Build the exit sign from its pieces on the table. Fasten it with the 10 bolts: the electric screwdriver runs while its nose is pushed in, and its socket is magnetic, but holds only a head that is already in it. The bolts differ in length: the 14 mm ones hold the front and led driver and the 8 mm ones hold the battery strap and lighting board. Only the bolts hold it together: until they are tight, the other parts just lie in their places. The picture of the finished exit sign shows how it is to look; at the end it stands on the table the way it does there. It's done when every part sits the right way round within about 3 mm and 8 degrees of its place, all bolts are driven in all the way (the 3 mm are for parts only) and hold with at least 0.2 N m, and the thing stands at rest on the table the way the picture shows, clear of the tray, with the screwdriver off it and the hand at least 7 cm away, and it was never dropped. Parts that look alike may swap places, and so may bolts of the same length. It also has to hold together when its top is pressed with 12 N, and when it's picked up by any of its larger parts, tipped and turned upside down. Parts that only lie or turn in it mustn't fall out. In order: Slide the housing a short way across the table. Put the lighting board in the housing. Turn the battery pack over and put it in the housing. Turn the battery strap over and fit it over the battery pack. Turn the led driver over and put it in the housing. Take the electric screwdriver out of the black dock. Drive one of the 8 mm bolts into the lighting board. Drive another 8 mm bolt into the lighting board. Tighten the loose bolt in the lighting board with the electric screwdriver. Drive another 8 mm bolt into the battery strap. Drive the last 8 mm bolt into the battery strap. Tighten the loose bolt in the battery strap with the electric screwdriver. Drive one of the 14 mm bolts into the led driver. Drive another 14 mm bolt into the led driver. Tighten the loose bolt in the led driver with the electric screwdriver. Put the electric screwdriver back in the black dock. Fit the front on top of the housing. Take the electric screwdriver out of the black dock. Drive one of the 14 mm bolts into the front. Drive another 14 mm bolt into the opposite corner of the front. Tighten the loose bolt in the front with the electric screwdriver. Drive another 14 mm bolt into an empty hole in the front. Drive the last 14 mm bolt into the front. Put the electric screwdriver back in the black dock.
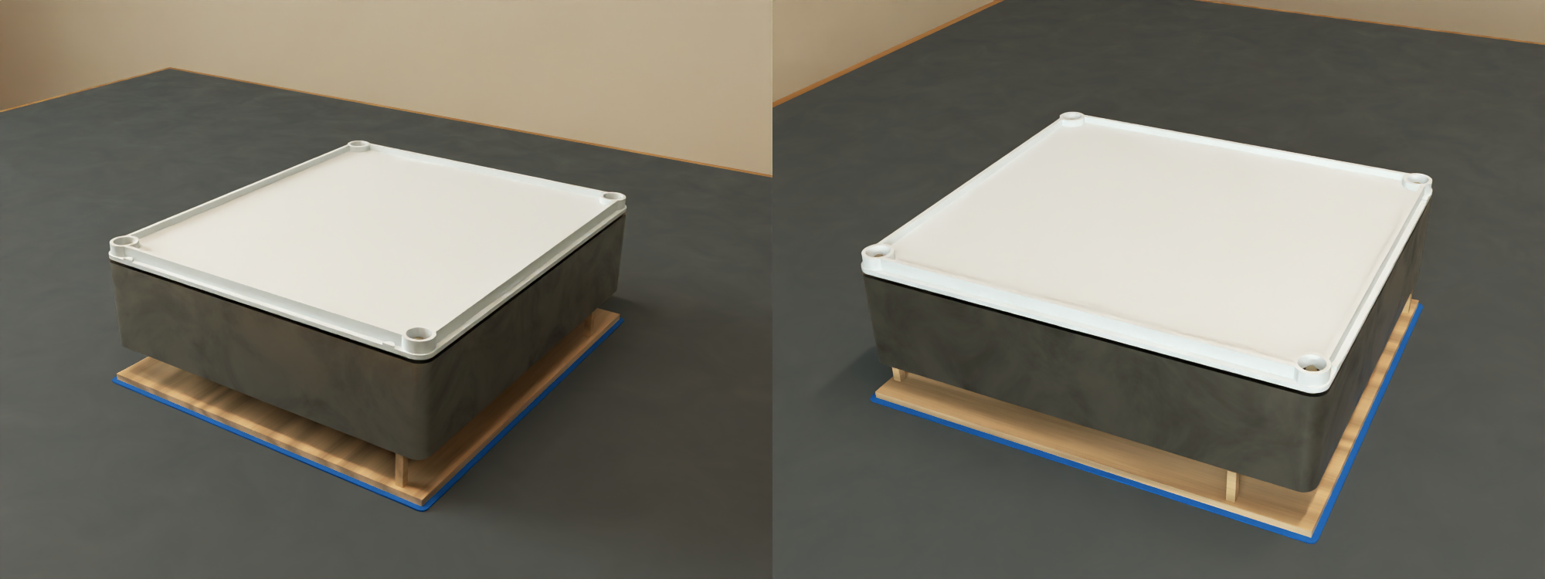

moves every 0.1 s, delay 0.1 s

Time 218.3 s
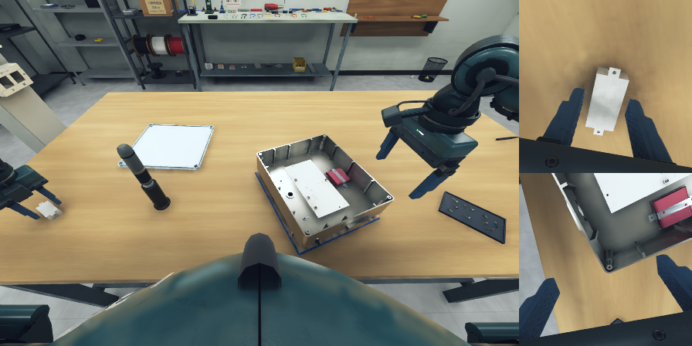C548 R575576316499600500482500598102e629537266 L346618319501600500550499587045e368536253 E500548

L500500500501500500473
hold
hold
hold
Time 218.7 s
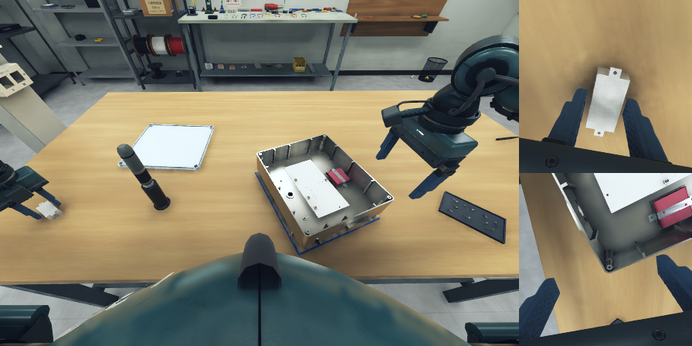C548 R575576316499600500482500598102e629537266 L346619319501600501550499587035e368536253 E500548

hold
hold
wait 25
R496498501500500503500 L500497500
R491495502500501506493 L500493500
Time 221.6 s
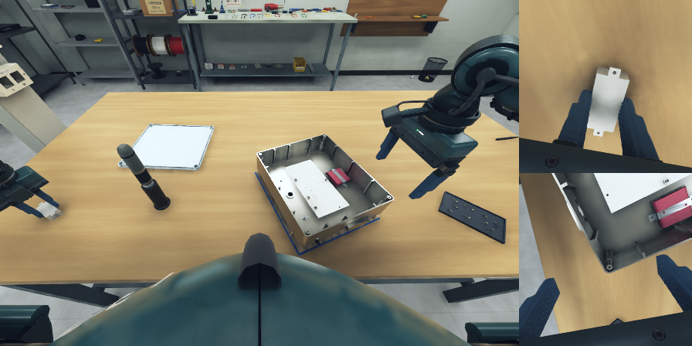C548 R575576316499600500482500598102e629537266 L346619319501600501550499587029e368536253 E500548

R484490503500501511500 L501487501
R478486505500502516484 L501481501499499499500
R470481508499503523500 L504472501499499497500
R463475510499503528478 L508464501500498496500
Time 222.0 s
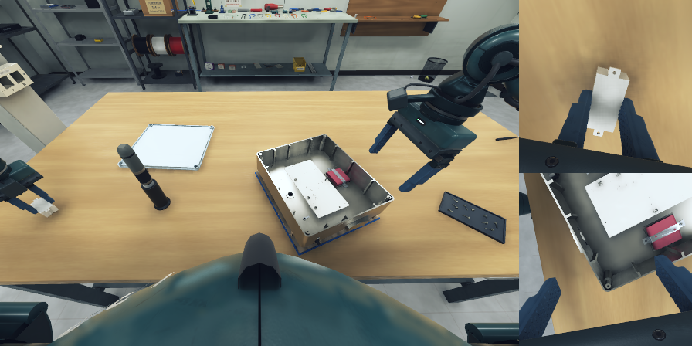C548 R568571318481598500485497599095e629537266 L347612320502600501549499587029e368535251 E500548

R459470510499503531500 L514458501500498494500
R458467510498503533488 L518454502499497491500
R457466511498503534500 L521450501499497489500
R458466512498503533491 L522449501499497488500
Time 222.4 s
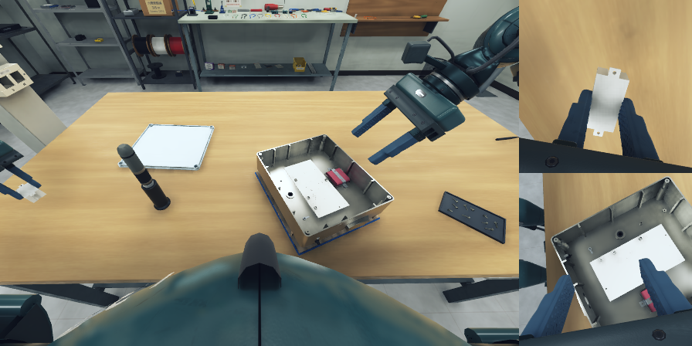C548 R551558322439580499491495599069e628539267 L353594320512599501545494589029e367534248 E500548

R458465511498503533500 L523449501499496488500
R459465510497502534490e496511507 L524450503499496488500e502488506
R460467510497501533500 L524450502498496488500
R462469511497501531493 L523448501498497488500
